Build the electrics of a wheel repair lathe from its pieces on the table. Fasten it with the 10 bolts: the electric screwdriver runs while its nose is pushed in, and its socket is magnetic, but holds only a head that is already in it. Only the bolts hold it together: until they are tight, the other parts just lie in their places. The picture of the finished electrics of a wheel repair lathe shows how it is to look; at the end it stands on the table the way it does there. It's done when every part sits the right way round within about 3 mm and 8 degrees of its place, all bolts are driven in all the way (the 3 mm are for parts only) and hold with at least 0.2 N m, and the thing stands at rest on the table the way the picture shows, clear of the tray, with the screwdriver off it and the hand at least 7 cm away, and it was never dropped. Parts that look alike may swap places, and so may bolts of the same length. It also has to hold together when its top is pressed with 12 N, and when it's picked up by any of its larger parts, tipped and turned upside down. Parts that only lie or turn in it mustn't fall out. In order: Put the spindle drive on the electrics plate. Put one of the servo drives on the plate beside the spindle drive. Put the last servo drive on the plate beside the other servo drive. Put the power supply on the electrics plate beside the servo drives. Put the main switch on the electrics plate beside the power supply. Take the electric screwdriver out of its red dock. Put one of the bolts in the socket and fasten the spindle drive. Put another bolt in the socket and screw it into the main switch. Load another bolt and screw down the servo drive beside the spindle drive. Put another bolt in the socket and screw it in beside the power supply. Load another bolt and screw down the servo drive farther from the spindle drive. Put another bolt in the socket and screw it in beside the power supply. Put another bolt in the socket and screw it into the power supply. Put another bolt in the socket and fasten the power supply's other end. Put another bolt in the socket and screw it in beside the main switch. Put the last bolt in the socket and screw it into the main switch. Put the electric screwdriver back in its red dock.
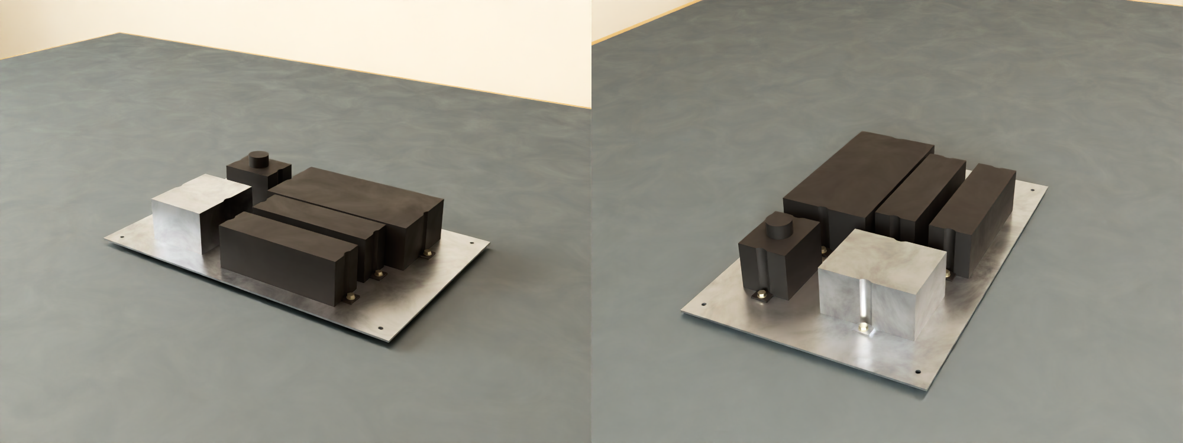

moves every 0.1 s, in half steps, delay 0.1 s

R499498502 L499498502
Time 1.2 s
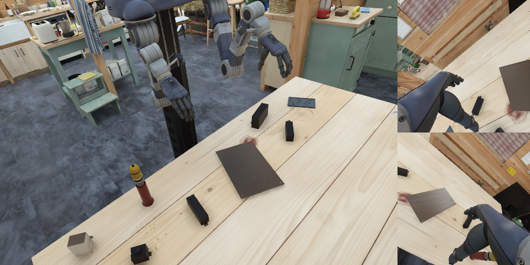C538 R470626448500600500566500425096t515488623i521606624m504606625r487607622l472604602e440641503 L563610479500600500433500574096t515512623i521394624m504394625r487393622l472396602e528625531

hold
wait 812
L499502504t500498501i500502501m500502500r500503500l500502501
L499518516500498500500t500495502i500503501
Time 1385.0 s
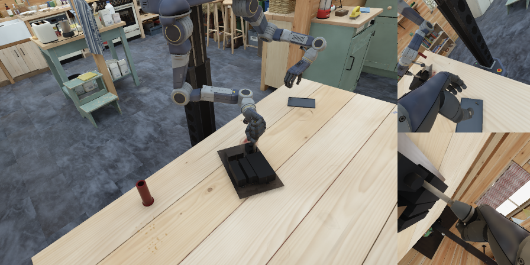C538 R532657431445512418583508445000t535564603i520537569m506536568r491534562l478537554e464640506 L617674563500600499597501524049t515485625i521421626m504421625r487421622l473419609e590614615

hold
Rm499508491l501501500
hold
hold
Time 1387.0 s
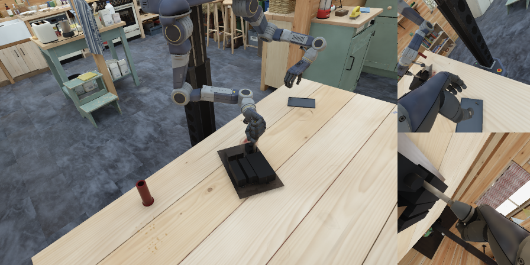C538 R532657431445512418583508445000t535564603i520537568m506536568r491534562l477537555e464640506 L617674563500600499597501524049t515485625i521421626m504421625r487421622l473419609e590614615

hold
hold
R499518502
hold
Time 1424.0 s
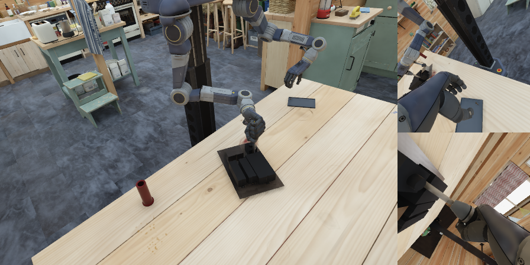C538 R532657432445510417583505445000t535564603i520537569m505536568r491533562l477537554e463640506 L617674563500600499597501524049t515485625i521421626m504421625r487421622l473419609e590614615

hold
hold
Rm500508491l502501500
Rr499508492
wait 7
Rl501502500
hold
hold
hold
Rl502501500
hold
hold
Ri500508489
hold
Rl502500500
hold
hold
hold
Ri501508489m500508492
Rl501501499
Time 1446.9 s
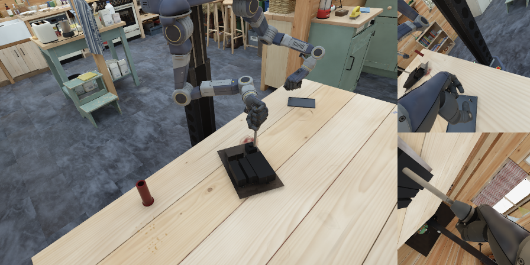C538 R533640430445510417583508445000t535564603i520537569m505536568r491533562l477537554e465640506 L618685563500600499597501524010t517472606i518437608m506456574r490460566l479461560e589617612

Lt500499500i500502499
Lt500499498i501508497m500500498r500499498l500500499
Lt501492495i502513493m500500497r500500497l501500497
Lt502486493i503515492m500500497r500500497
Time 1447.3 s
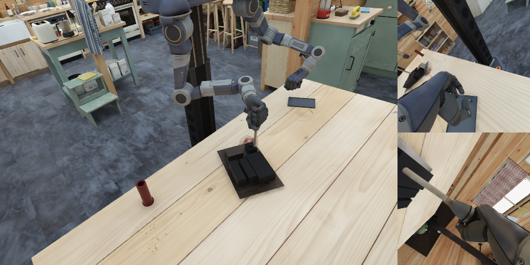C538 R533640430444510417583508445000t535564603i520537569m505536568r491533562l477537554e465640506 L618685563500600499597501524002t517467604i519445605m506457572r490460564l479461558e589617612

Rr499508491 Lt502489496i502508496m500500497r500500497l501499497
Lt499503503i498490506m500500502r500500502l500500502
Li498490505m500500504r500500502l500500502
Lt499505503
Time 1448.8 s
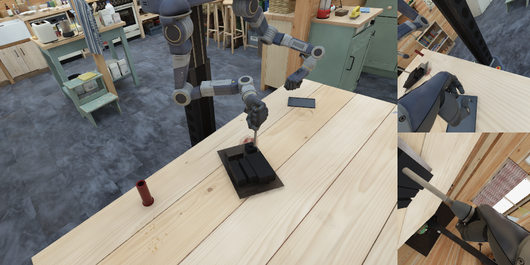C538 R533640430444510417583508445000t535564603i520537569m505536568r490533562l477537555e465640506 L618685563500600499597501524003t517466606i519440608m506457574r490460566l479461559e589617612

hold
Rr499508491
hold
Rl502501499
hold
hold
Rr500508491
hold
hold
hold
hold
hold
hold
hold
Rr499508492
Rl501500500
hold
hold
Rl502501500
hold
hold
hold
hold
Rr498508492
hold
hold
hold
hold
hold
Rr499508491
hold
hold
hold
Rr500508492
hold
hold
hold
Rl501501499
hold
hold
hold
hold
hold
Rr499508491l502501500
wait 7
Rm499508491
Rr498508492
hold
hold
hold
hold
hold
Rm500508491r499508491
hold
hold
Rr500508492
hold
hold
hold
Rl502500500
hold
hold
hold
hold
hold
Rl501501500
Rr499508491
L497508498t501499500i500501500
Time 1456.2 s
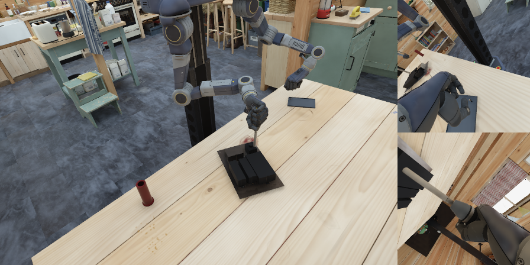C538 R533640430445510417583508445000t535564603i520537569m505536568r491533562l477537555e465640506 L618685563500600499597501524003t517466606i519440608m506457574r490460566l479461559e589617612

L497524498t500496498i500504498m500500498r500499498l500500499
Rl502501500 L497536498t501490495i501509495m500500497r500500497l500500498
L497544498t502483491i503515491m500500497l501500497
L497542498i503513493m500500497r500500497
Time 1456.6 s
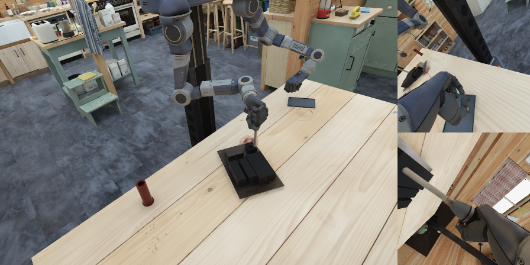C538 R533640430445510417583508445000t535564603i520537569m505536568r491533562l477537555e465640506 L618691562499600499597501524000t518459603i519446604m506457572r490460564l479461558e589619609

L497534501t503485491i503513493m500500497r500500497l501499497e506502487
L498522499t502483489i503515491m500500497r500500497
L499514497t503482488i504516490m500500497r500500497l500500498
L499506494t503481487i504517489m500500497r500500497l500500498
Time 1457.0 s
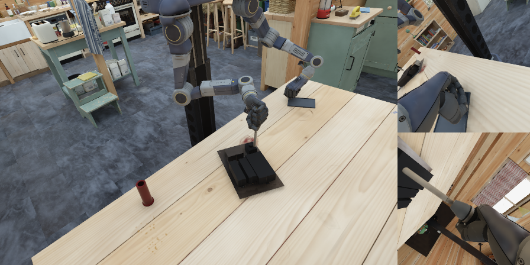C538 R533640430445510417583508445000t535564603i520537569m505536568r491533562l477537555e465640506 L618698562499600499597501524000t518458604i519447605m506457568r491460561l479460555e590620607

L500500493t503480486i504518488m500500497l500500498
L503498492i504518487m500500497r499499498l500499498
Rr498508492 L504498493i504519487m500499498
L505500496t504479484m500499498r500499499l500499499
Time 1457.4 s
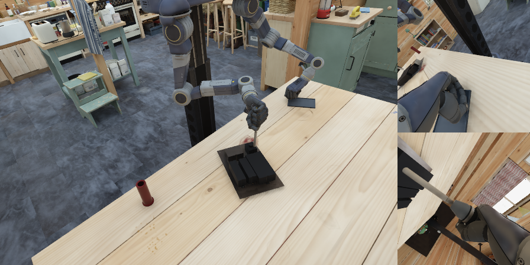C538 R533640430445510417583508445000t535564603i520537569m505536568r491533562l477537555e465640506 L619699560500600499597501524000t518457605i519448606m506456564r490460558l479460552e591620605

L507500497i505519486m500499499r500499499l500499499
L507498497m500499499r500499499
Rl501501499 L506498499i505519485r500499499l500499499
Rr499508492 L506498499r500499499
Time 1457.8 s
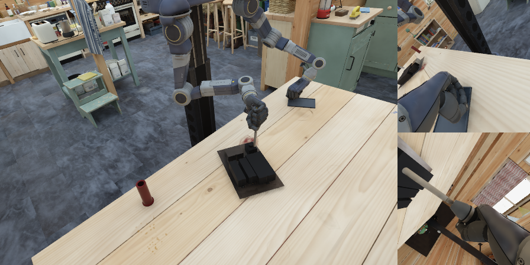C538 R533640430445510417583508445000t535564603i520537569m505536568r490533562l477537555e465640506 L621699559499600499597501524000t518457606i519448607m506455563r490458557l478459551e593619604

L504498498r500498499
L503498495
L503498492
Rm500508492r500508491l502501500 L501498491
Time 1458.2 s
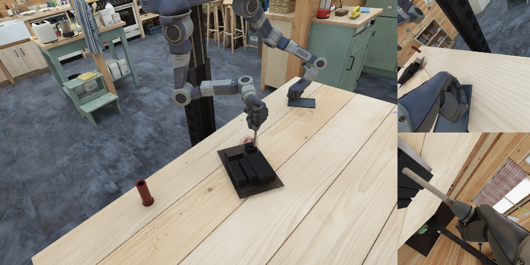C538 R533640430445510417583508445000t535564603i520537569m505536568r490533562l477537554e465640506 L622699558500600499597501524000t518457606i519448607m506455563r490457556l478458551e594619603

L498498492
L498498492
L499498490
L501498491
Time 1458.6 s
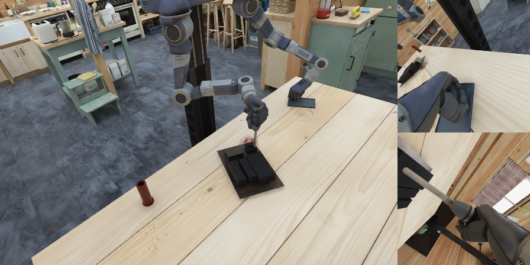C538 R533640430445510417583508445000t535564603i520537569m506536568r491533562l477538554e465640506 L622699557500600499597501524000t518457606i519448607m506455563r490457556l478458551e595619602

L500498493
L498498492
L499498490
Rr499508492l502500500 L501496491
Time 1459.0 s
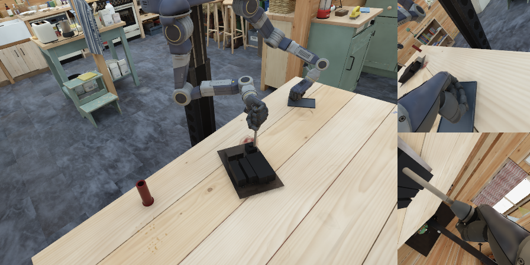C538 R533640430445510417583508445000t535564603i520537569m506536568r491533562l477538554e465640506 L623699554500600499597501524000t518457606i519448607m506455563r490457556l478458551e596619600

L500492493
L498480496t503480486i504518487m500500501r499501501l500500501
Rm500508491 L497464501t502489493i502510494m500502503r500502504l501502504
L498456503t500502499i500498500m500501506r500502507l501502506
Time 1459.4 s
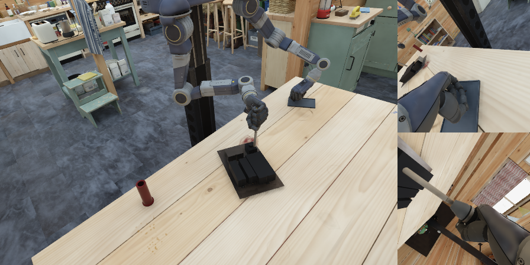C538 R533640430444510417583508445000t535564603i520537569m506536568r491533562l477537555e465640506 L623696553500600499597500524000t518457606i519448607m506455563r490457556l478458551e596618601

L499458502t500507500i499494501m500501506r500502508l501502507e506488516
L500466500t500508501i499493501m500500505
L498474499t500506501m500500502r500501503l500501503
Rl501501500 L497480501i500497500m500500502r500500502
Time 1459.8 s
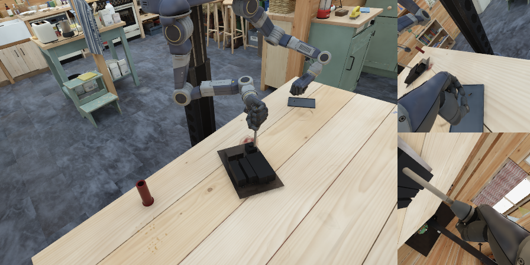C538 R533640430444510417583508445000t535564603i520537569m506536568r491533562l477537555e465640506 L623688553500600499597500524000t518464606i519442608m506456570r490460565l479461559e596616604

L497486501m500500502
Rm499508491 L497490501m500500502
L497494501m500500503
Rl502501499 L497496501
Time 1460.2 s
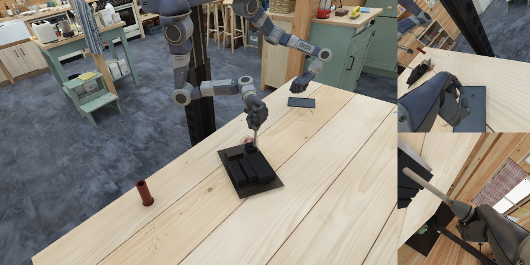C538 R533640430444510417583508445000t535564603i520537569m506536568r491533562l477537555e465640506 L623686553500600499597500524003t518466606i519440608m506456572r490460566l479461560e596616605

hold
hold
Rr498508492
hold
hold
hold
Rr499508492
Rl501501500
hold
hold
Rl502501500
Rr500508492
Rm500508491
hold
hold
hold
Rr499508491
hold
hold
hold
hold
Rl502500500
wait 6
Rl501501500
hold
Rr499508492
hold
hold
hold
hold
Rl502501499
hold
hold
Rm500508492
hold
hold
hold
hold
hold
Rl501501500
hold
hold
Rl502501500
hold
Rm499508491
hold
hold
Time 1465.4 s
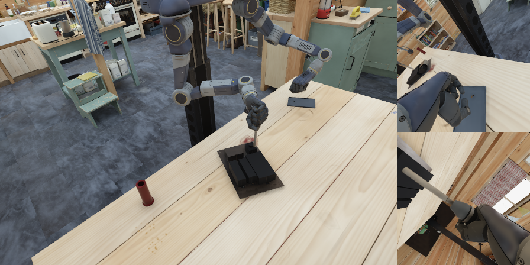C538 R533640430444510417583508445000t535564603i520537569m505536568r491533562l477537555e465640506 L623685553500600499597501524003t518466607i519440608m506456574r490460566l479461560e596616605

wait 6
Rl502500500
Rm500508491
hold
hold
hold
L497500501
L493512500500496500500
Rl501501500 L490526501500492500500
L487536501501492498500
Rr498508492 L484540502501492498500
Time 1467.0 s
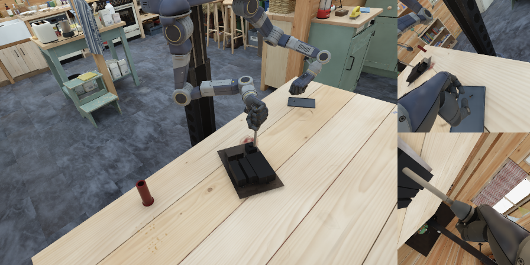C538 R533640430445510417583508445000t535564603i520537569m505536568r491533562l477537555e465640506 L622691553500600500596500528003t518466607i519440608m506456574r490460566l479461560e594618604

L486540503500490500500
L487538501500490500500
L492526502
L496516499
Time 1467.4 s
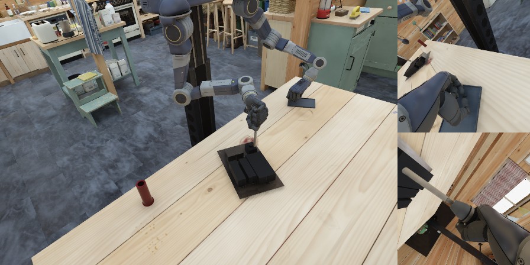C538 R533640430445510417583508445000t535564603i520537569m505536568r490533562l477537555e465640506 L620699554500600500594500534003t518466607i519440608m506456574r490460566l479461560e591621603

Rr499508491 L497508501
L497506501
Rl502501499 L497504501i499500500
hold
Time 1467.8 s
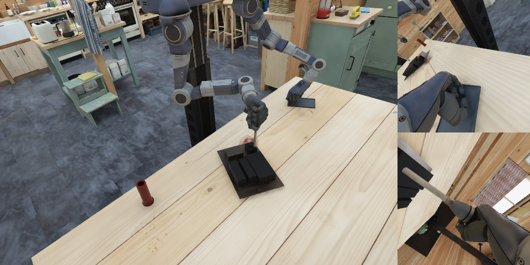C538 R533640430445510417583508445000t535564603i520537569m505536568r490533562l477537555e465640506 L620700554500600500594500534002t518466606i519440607m506456574r490460566l479461560e591621602

Rr500508492 Li499499501
hold
Li499499502
Lt500501501
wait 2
Lt500498500i500502501
L498502499t500496500i500504501
Rl502501500 L498500499
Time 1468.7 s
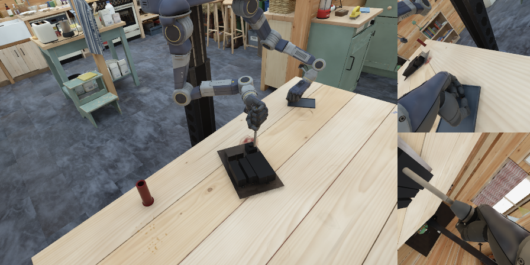C538 R533640430445510417583508445000t535564603i520537569m506536568r491533562l477537554e466640506 L619700554499600500594501534000t518464606i518442607m506456574r490460566l479461560e591621602

Lt500497500i500504500
L501500503t500498500i501505500
hold
L499498502t500497500
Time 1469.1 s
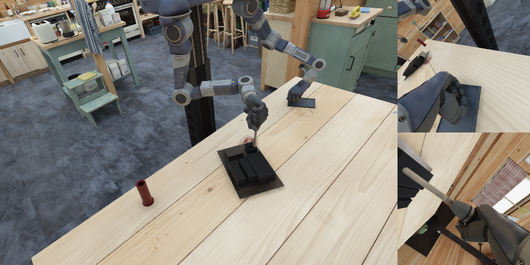C538 R533640430444510417583508445000t535564603i520537569m506536568r491533562l477537554e465640506 L620700554500600500594500534000t518461606i519448608m506456574r490460566l479461560e591621602

Rr499508491 Lt500500499i499500500
Lt500498498i500502498m500500498r500500498l500499499
Rl501501501 Lm500500497r500500497l501500497
Lt501497499i501503499m500500497l501500497
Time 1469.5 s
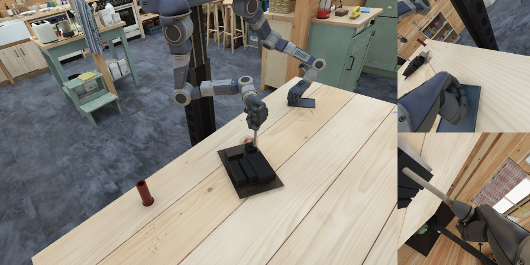C538 R533640430445510417583508445000t535564603i520537569m506536568r491533562l477537554e465640506 L620700554500600500594500534000t517461606i519448607m507456572r490460565l479461558e591621603

Lm500500497r500500497l501500497e483518486
Lm500500497r500500497
Lt500497499i500503498m500500497l500500498
Rl502500500 Lm500500497r500499497l500499498
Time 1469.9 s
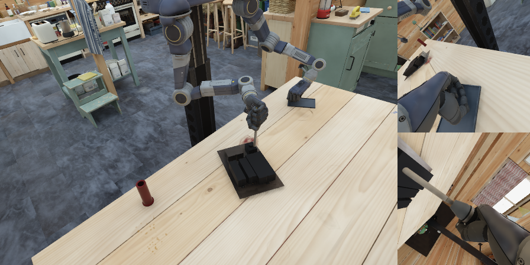C538 R533640430445510417583508445000t535564603i520537569m506536568r491533562l477538555e465640506 L620700554500600500594500534000t518461606i520448608m507456569r490460561l479461555e589624601

Lt501493496i501507495r500499498
Rr498508492 L497500501t502487492i503512491l500499499
Rl502501499 L497502501t503483489i504516488m500499498r500499498l500499499
Lm500499497l500499498
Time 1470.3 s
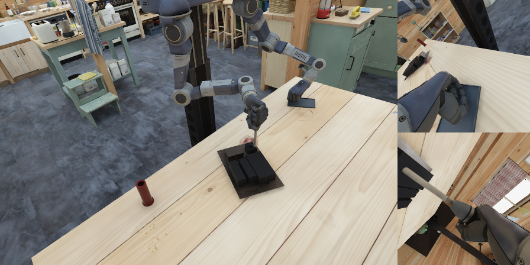C538 R533640430445510417583508445000t535564603i520537569m506536568r490533562l477537555e465640506 L620700554500600500594500534000t518460606i519448608m507456566r490459559l479459553e589624601

Lt502482489r500499498
Lm500500498r500499498
Rr499508492 L497500501
Ll500499499
Li504517487
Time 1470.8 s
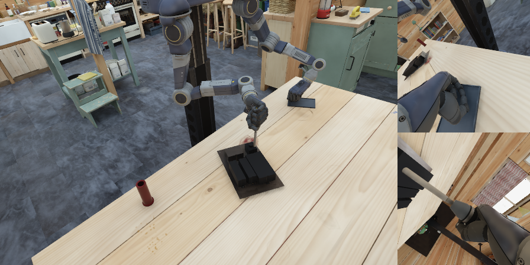C538 R533640430445510417583508445000t535564603i520537569m506536568r490533562l477537554e465640506 L620700554500600500594500534000t518460606i519448608m507455563r490458556l478458551e589624601

hold
Rr500508492 Lr499499499
Le482520484
hold
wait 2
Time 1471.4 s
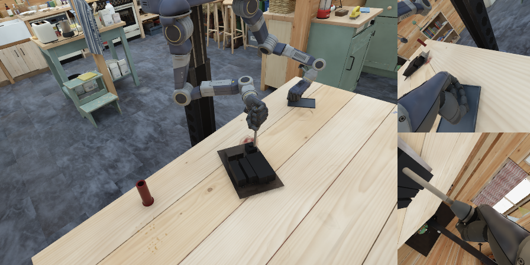C538 R533640430444510417583508445000t535564603i520537569m506536568r491533562l477537554e465640506 L619700554500600500594500534000t518460606i519448608m507455563r490457556l478458551e587626599

hold
L498496499498498499500t502483489
L498490499
Rl501501500 L497480501
